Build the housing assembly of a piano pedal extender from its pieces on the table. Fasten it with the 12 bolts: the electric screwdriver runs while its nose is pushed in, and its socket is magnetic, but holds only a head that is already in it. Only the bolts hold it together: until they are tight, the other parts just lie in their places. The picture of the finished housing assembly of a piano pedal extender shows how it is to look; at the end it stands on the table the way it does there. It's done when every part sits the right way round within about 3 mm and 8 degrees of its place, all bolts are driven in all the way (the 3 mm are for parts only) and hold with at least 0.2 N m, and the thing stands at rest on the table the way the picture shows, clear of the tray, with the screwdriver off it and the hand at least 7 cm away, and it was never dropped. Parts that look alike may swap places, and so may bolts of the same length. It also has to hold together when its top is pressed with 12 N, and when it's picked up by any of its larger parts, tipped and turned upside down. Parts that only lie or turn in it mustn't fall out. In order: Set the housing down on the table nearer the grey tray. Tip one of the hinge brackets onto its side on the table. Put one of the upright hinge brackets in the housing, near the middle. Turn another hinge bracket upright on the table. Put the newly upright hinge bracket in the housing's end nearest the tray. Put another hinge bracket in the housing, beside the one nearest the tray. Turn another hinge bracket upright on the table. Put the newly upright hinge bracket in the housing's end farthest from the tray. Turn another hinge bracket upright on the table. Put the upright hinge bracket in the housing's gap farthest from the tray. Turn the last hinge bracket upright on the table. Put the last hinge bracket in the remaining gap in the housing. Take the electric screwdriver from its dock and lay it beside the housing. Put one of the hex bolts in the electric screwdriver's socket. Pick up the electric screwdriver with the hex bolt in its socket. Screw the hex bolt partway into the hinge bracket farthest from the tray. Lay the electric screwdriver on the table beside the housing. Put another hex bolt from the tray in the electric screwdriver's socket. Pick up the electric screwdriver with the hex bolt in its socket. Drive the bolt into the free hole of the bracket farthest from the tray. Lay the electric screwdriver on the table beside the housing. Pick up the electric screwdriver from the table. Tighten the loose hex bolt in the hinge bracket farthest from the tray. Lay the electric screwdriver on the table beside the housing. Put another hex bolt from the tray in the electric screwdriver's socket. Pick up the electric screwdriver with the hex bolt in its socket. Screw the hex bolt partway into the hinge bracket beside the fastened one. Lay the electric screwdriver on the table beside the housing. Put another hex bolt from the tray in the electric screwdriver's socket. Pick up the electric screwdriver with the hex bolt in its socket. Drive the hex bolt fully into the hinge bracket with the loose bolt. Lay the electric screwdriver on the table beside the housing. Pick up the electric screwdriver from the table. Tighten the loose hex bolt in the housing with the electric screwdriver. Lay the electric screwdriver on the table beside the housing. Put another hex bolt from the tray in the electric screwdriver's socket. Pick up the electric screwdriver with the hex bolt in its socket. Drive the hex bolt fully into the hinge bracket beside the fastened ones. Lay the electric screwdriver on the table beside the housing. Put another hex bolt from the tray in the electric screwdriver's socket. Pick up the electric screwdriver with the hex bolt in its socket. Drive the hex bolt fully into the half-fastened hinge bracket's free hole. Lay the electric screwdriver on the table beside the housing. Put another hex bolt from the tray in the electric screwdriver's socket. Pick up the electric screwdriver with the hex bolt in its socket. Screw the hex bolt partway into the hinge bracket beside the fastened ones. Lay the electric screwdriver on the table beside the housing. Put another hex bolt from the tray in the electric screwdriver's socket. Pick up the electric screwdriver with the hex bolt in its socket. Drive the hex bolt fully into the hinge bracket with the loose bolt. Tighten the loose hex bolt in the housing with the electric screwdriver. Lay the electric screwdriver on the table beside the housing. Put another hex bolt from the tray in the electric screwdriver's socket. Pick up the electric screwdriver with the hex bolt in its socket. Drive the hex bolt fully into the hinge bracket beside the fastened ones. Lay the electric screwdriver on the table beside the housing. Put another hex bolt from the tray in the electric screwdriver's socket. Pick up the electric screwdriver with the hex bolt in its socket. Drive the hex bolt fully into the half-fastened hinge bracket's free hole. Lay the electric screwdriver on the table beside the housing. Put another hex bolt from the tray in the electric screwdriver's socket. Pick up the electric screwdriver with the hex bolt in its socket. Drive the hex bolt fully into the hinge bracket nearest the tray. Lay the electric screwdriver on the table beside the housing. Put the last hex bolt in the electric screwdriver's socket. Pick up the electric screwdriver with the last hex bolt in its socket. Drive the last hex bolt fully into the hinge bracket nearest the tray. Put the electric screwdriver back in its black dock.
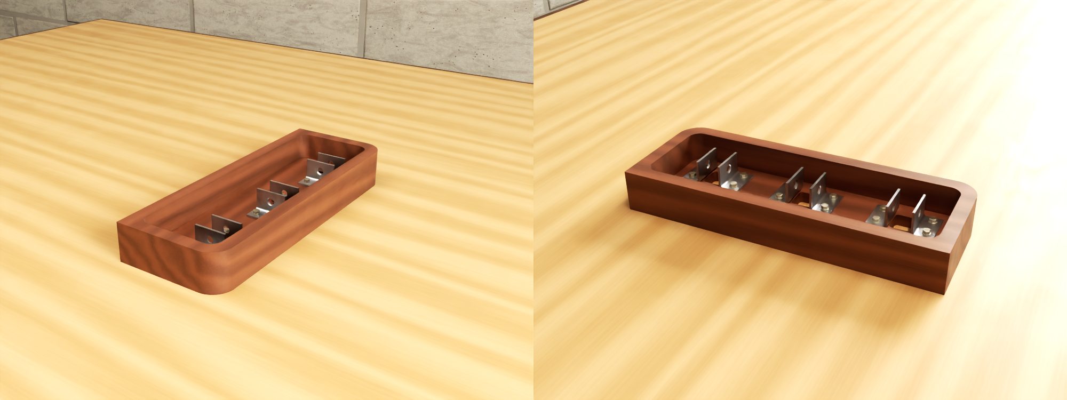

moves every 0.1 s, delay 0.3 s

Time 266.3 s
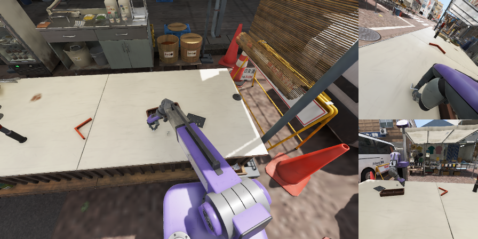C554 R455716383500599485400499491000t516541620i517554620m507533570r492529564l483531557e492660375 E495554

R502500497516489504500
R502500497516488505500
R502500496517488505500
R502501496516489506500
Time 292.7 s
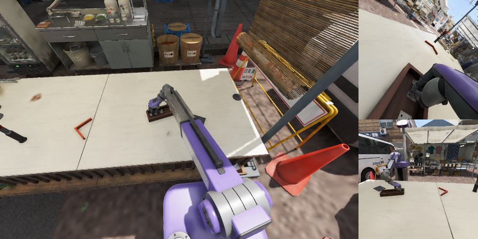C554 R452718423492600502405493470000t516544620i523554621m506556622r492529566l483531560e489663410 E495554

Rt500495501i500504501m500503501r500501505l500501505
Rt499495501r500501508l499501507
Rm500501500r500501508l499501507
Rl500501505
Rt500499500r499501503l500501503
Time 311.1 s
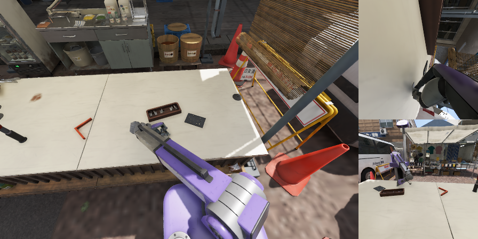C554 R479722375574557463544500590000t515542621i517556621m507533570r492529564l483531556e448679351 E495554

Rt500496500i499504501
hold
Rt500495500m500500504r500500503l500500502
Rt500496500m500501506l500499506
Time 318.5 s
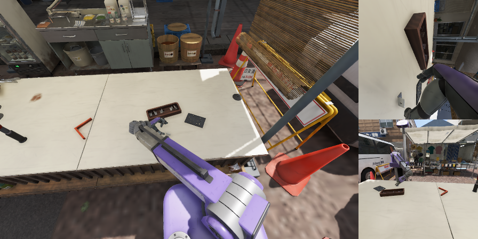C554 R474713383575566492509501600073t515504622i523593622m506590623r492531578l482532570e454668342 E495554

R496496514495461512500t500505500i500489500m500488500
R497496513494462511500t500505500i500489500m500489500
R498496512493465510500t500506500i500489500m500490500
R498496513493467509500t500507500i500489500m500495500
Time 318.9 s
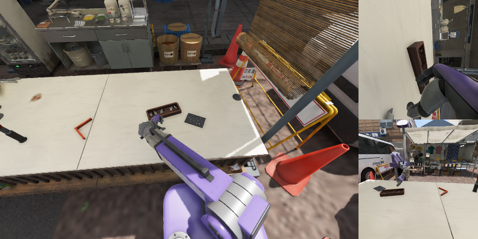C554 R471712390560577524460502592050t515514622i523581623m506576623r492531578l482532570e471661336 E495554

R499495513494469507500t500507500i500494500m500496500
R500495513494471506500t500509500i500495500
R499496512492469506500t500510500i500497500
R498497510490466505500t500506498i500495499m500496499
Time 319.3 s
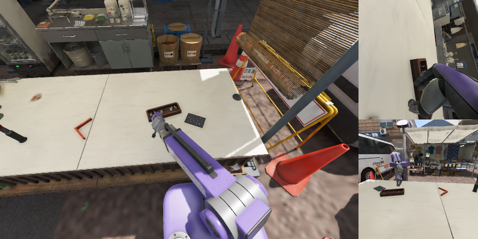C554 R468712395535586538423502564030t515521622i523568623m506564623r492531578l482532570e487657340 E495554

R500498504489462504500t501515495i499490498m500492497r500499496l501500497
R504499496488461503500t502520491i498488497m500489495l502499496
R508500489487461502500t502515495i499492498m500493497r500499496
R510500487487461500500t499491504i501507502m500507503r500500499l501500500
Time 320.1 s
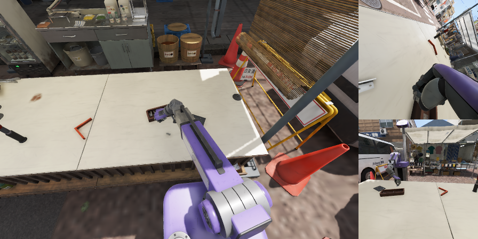C554 R468711396494596527402500478000t516543618i523555621m506554620r492530574l483531566e505655369 E495554

R510502483491464492500
R509502482492467492500l500500502
R508503483494473493500
R506505485495481495500
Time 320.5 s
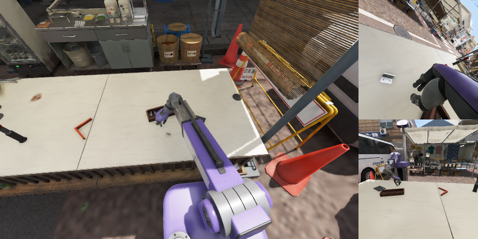C554 R471712389491599510425500434013t515534622i524562623m506562623r491531578l482532569e501655382 E495554

R505504490497489497500
hold
hold
hold
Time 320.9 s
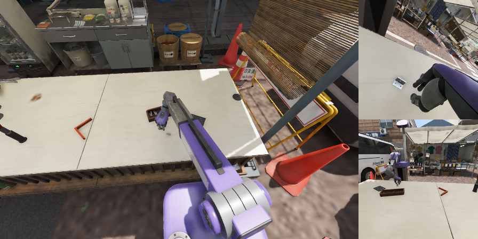C554 R474713383498600500453499412014t515533622i524562623m506562623r491531578l482532570e494657386 E495554

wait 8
R503499498500499500500
R509499492501498500500
R515499486501496500500
R519499481501495500500
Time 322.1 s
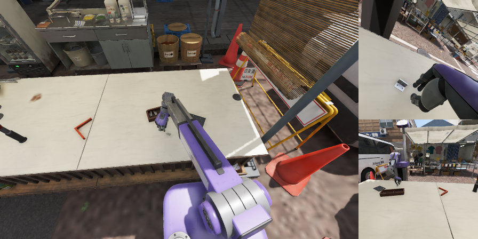C554 R474714382499600499456498410014t515533622i524562623m506562623r491531578l482532570e492658386 E495554

R518501482500495499500
R513507488
R506513495
R502515499
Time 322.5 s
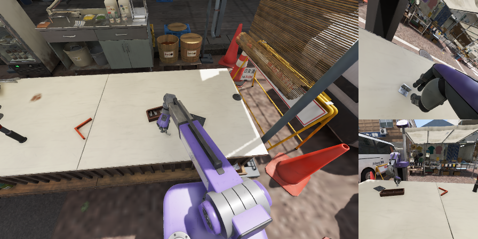C554 R479714378499600500460499408014t515533622i524562623m506562623r491531578l482532570e495657382 E495554

R500512500t500502500i500497500m500498500
R501507500t500503499m500498499
Rt500508497i499496499m500496498r500499497l501500498
Rt501512496i499494499m500494498r501499496l501499496
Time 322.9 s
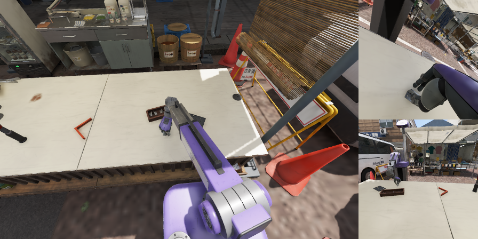C554 R482718375500600499463499407014t515533622i524562623m506562623r491531578l482532570e497661379 E495554

Rt501507498i500497499m500497499l502499496
Rt501505498i500497499m500497499r500499496l502499496
Rt500504498r500499496l501499496
Rt500506498i499496499m500496499r500499496l501499496
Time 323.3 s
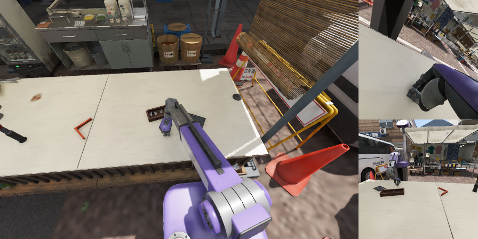C554 R482720375500600499463499407002t515540620i523557622m506558621r491531577l482532568e497662379 E495554

Rr500499496l501499496
Rr500499496l501500497
Rr500499496
Rt501506498i500496499m499496499r500499496l500500498
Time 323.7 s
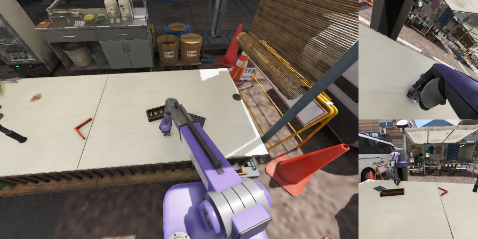C554 R482720375500600499463499407000t516543619i523556621m506557621r492530573l484530563e497662379 E495554

Rt501507498r500499496l500500498
Rr500500496
Rt501508497m500496498l500501499
Ri499495499m500495498r500500497
Rt501507497r500500497
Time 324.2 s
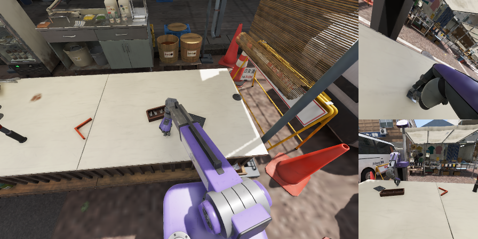C554 R482720375500600499463499407000t516543620i523555621m506556622r492528567l484530558e497662379 E495554

R500496500t501506498i499496499m500496499
R500493500t500505498i499497499m500497499
R501489500t500504499r500501498
R502486499i500498500
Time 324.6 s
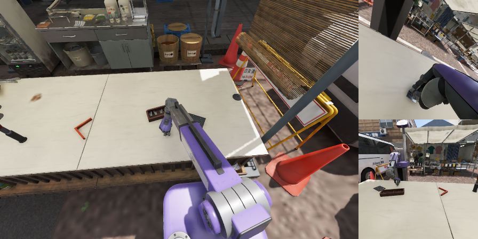C554 R482720375500600499463499407000t516543620i523555621m506555622r492528565l483531556e497662379 E495554

R502484500l500500502
R501484500m500498499r499501499
R501489499r499501500l500500503
R501494499i499499500
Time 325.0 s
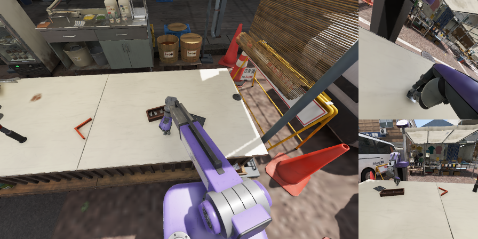C554 R482716375500600499463499407000t516542621i523555621m506555622r492529564l483531556e497660379 E495554

Rl501500503
Rr500499500
Rm499497498
hold
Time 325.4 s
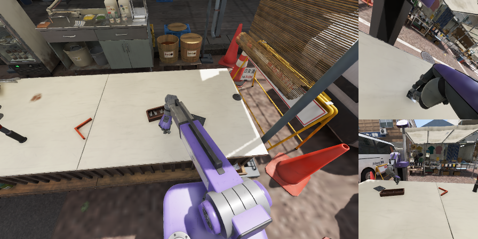C554 R482713375500600499463499407000t516542621i523556621m507556622r492530566l483531558e497656379 E495554

Rr500500499
Rt501504498m500497499
hold
hold
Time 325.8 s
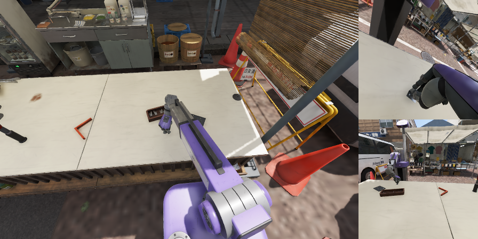C554 R482713375500600499463499407000t516542621i523556621m506556622r492529567l483531559e497656379 E495554

B500501500
B500510500
B500525499
B500539499
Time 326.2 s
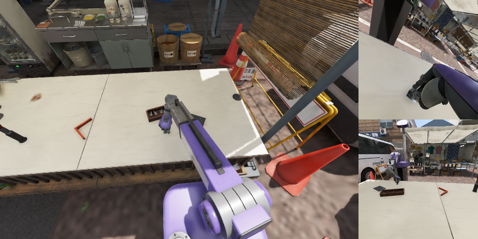C554 R482713375500600499463499407000t516542620i523556621m506555622r492529567l483531559e497656379 E495554

B500547499
B500546498
B501536498
B500519499
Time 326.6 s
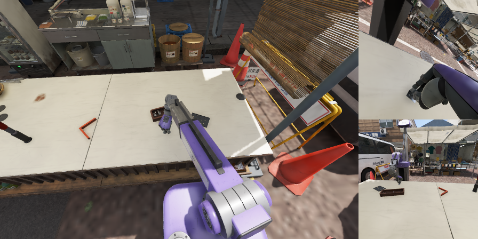C554 R478712375500600499464499407000t516542620i523556621m506555622r492529567l483531559e495656380 E495554

hold
hold
hold
hold
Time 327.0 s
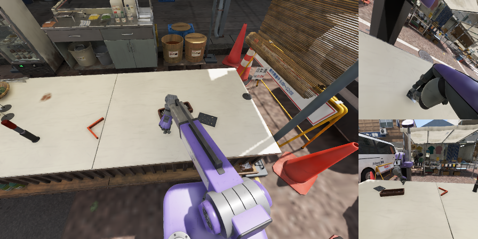C554 R484710377500600499462499407000t516542620i523556621m506555622r492529567l483531559e500653381 E495554

hold
hold
hold
Rt500505498
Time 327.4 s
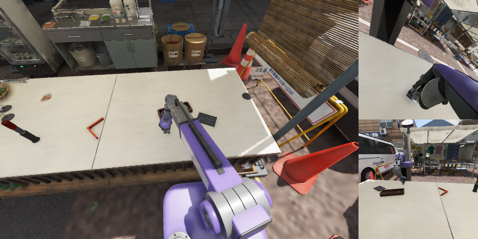C554 R483710377500600499462499407000t516542620i523556621m506555622r492529567l483531559e498654381 E495554

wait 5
R502492503500502500500
R503483508500504500500
R506477519500509501500
R508478531499513501500
R509482541499517502500
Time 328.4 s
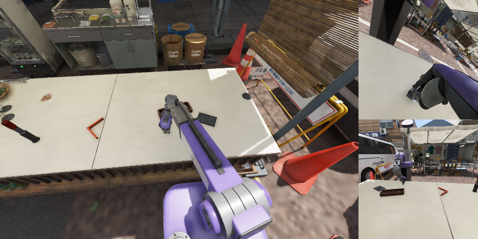C554 R483710377500600499462499408000t516542620i523556621m506555622r492529567l483531559e498653381 E495554

R510487546499519502500
R511491547500521502500
R512493548500521501500
R513495547500521501500
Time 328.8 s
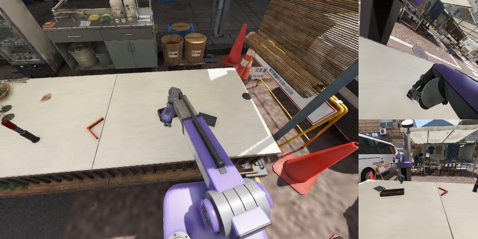C554 R485702388499600498448498414000t516542620i523556621m506555622r492529567l483531559e504647390 E495554

R514498546501521502500
R514501546501521502500
R514505548501521502500
R513509547501519501500
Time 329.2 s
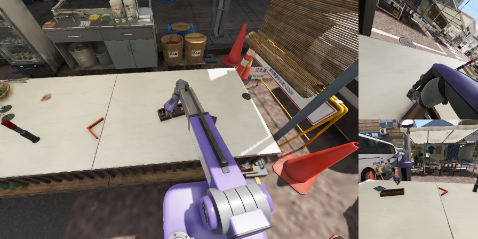C554 R489699406497600498427496432000t516542620i523556621m506555622r492529567l483531559e513645404 E495554

R512513542501516501500
R509516532501511501500
R505518520501507501500
R502514509
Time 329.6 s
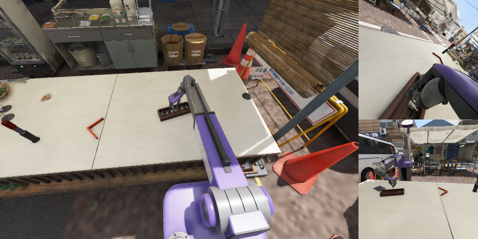C554 R494701424494600499412494453000t516542620i523556621m506555622r492529567l483531559e522648416 E495554

R501506502501502500500
hold
hold
R501499499
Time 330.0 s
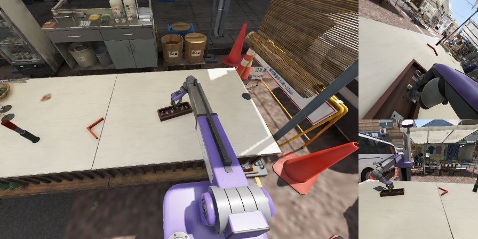C554 R496707433493600500407494463000t516542620i523556621m506555622r492529567l483531559e526653422 E495554

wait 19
R500500499500499500500
R499504499499497500500
R498508499498495501500
R499511499
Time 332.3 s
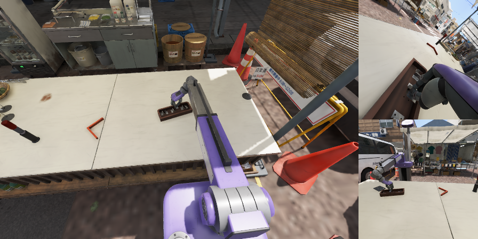C554 R496708434494600500407494464000t516542620i523556621m506555622r492529567l483531559e526654422 E495554

R500512499
R500510499
R500508499
R501505499
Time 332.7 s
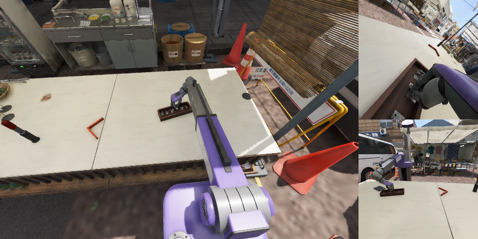C554 R495711433493600498409493460000t516542620i523556621m506555622r492529567l483531559e525657424 E495554

R501503499
hold
hold
hold
